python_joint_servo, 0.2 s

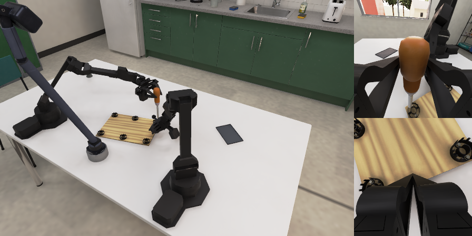R joints 44 8 131 55 29 92, 270 -150 782, -2 54 -84, 100 -4 -5, 0. L joints 48 41 65 90 53 77, 369 -121 956, -21 -96 -17, -98 22 0, 37. Camera -491 -757 1633, 68 40 -62, 52 -86 0
right.servo_j([0.775, 0.136, 2.278, 0.958, 0.512, 1.597])
right.gripper.move(0.000)
left.servo_j([0.842, 0.718, 1.136, 1.567, 0.928, 1.341])
left.gripper.move(0.037)

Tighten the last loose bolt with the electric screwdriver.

left.servo_j([0.848, 0.727, 1.136, 1.569, 0.923, 1.339])
left.gripper.move(0.032)
